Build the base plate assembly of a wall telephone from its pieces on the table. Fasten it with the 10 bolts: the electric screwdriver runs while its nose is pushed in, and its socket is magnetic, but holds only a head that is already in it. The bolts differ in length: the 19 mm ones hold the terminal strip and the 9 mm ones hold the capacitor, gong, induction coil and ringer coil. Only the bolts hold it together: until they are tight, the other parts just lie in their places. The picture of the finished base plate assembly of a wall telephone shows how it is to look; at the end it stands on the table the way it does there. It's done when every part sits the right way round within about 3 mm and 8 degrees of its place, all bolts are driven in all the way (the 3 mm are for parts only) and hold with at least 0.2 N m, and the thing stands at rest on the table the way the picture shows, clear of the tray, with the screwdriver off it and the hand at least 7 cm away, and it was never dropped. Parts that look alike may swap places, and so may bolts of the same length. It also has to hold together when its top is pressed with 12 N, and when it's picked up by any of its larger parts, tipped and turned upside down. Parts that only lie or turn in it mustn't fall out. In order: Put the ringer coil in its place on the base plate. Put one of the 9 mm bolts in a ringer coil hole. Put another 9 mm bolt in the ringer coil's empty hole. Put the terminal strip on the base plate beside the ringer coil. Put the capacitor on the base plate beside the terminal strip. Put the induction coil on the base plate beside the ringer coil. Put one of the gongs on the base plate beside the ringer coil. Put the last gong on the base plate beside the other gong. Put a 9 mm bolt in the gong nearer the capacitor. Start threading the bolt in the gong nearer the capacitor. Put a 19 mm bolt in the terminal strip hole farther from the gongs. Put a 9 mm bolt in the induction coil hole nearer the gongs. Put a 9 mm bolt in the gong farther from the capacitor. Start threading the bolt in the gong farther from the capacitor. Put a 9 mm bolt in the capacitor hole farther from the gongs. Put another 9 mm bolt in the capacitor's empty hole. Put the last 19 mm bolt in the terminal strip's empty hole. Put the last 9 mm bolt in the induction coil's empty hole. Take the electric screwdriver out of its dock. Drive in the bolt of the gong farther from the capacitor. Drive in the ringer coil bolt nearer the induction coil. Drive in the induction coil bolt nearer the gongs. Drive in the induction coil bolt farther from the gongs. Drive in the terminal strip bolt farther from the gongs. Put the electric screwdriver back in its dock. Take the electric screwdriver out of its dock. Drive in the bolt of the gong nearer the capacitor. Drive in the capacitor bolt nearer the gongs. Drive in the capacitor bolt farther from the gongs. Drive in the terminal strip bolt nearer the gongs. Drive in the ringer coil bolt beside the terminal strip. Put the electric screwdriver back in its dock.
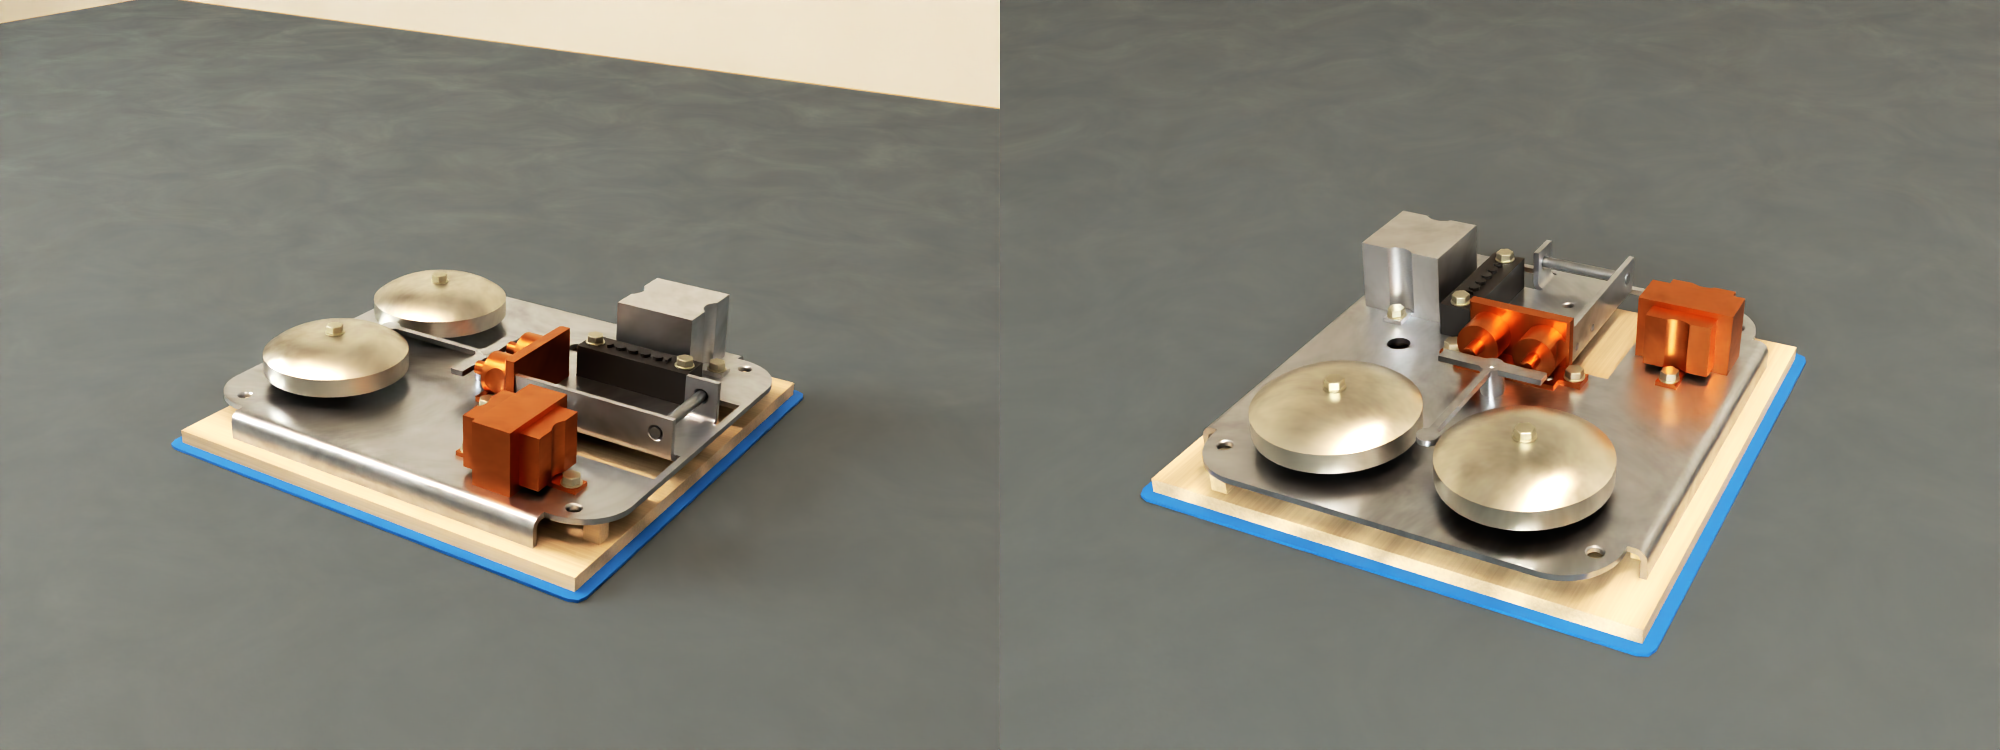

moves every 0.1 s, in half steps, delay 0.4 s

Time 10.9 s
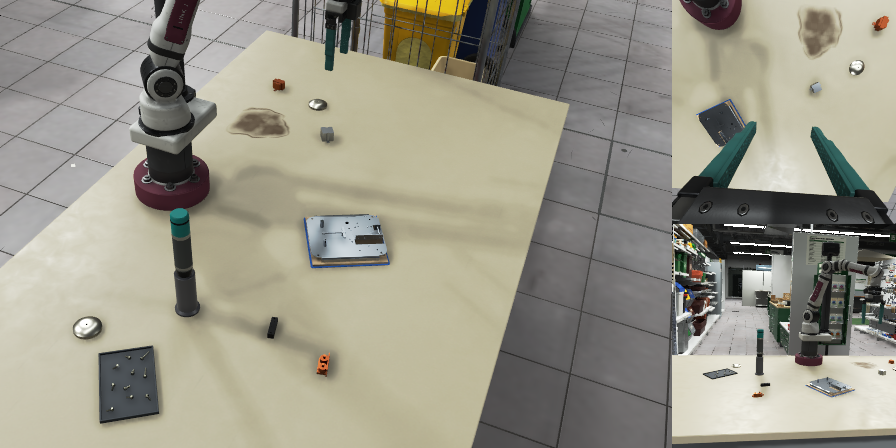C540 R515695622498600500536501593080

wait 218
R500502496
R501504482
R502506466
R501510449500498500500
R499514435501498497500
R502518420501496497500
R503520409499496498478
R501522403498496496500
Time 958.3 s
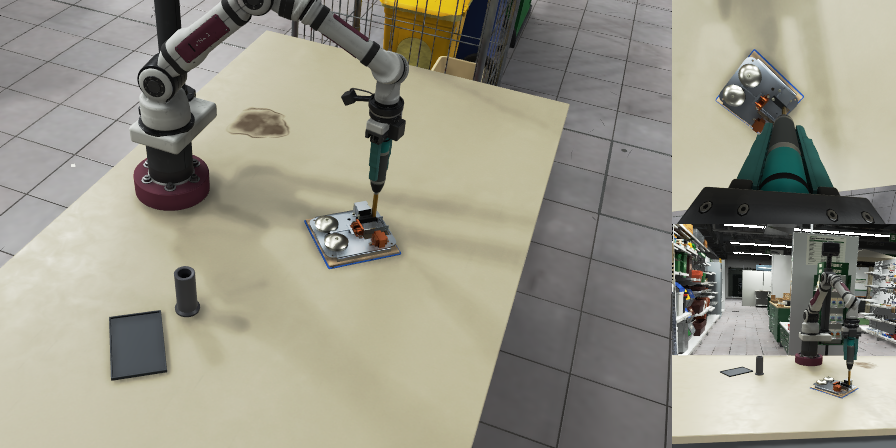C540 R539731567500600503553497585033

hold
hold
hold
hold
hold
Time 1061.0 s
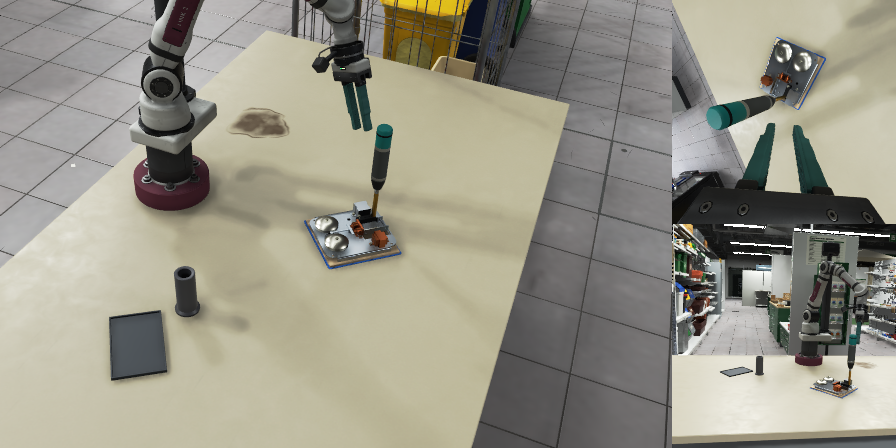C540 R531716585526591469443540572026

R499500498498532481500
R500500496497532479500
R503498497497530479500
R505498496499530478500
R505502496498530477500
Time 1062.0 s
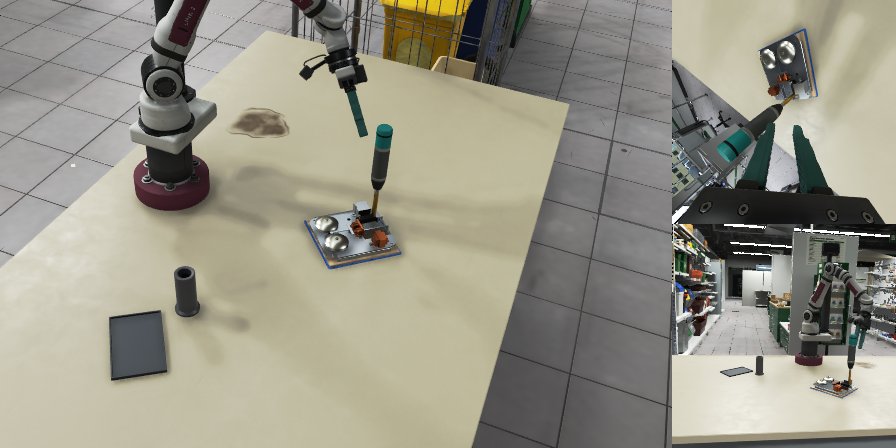C540 R532719584533579448511551585026

R509512491500528476500
R508516492500528476500
R508522492500528476500
R507524490500528476500
R507526490499528474500
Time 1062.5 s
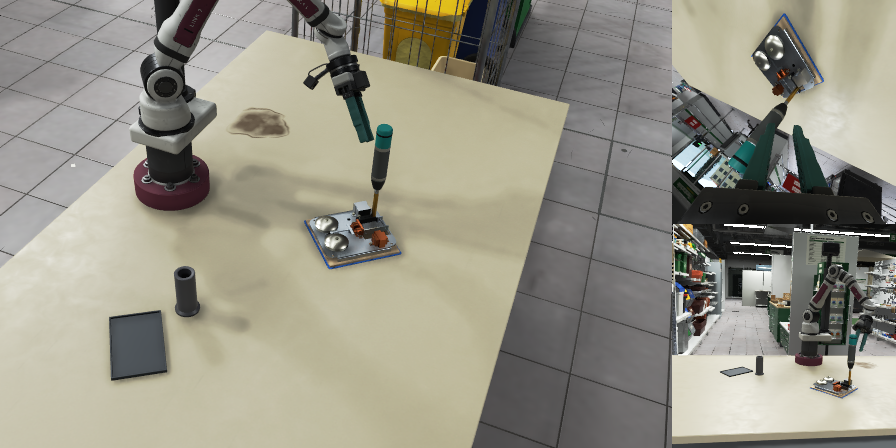C540 R534721582534571439545545577026

R505528491499526474500
R504530489499526474500
R506530489499526474500
R507532490499524472500
R505538491498522470500
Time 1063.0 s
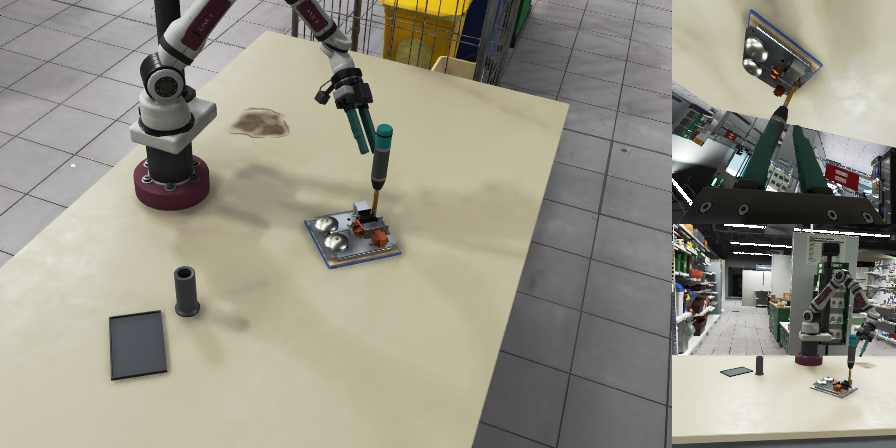C540 R535726580532564430571533563026

R507548490499520472500
R512566477500512480500
R517578460500504491500
R520566445
R520544436
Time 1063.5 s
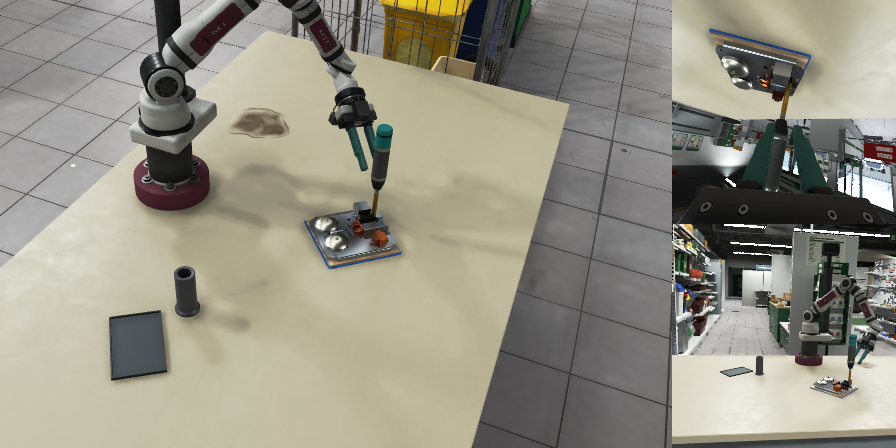C540 R537736577529554421591510540026

R517528444
R512520458
R509514470
R507510477
R505504487
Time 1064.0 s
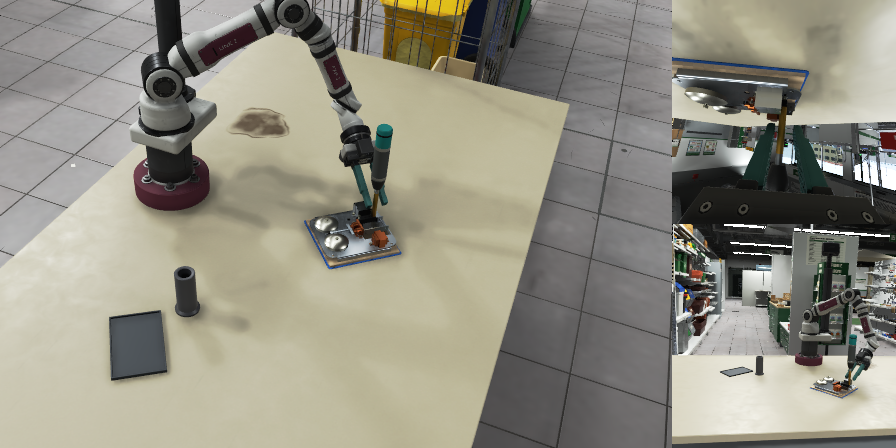C540 R541753565528551419594502534026

hold
hold
hold
hold
hold
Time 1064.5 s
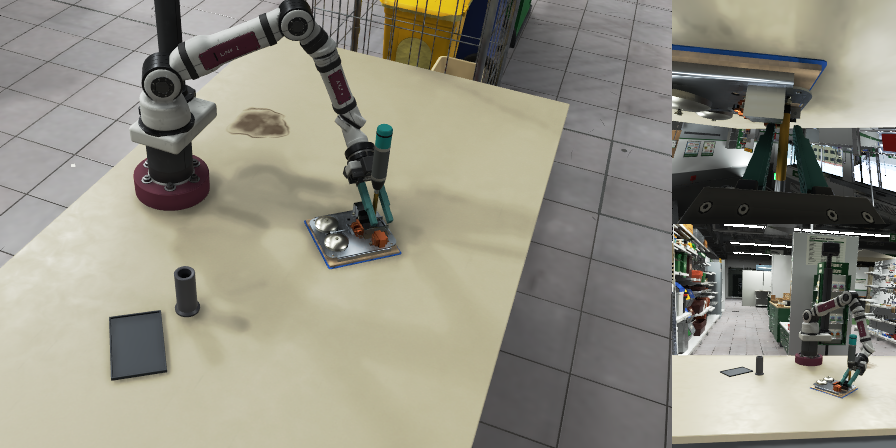C540 R544757557529551419594502535026

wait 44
R501500497500500500488
R500500496
R500500496
R501500497
hold
hold
R499502498
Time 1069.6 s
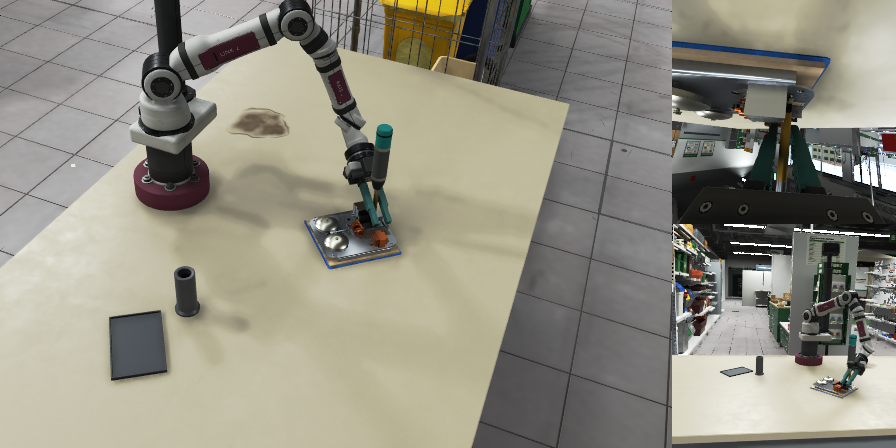C540 R544757556529551419594502535014

hold
hold
R500502500
hold
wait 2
R501502502
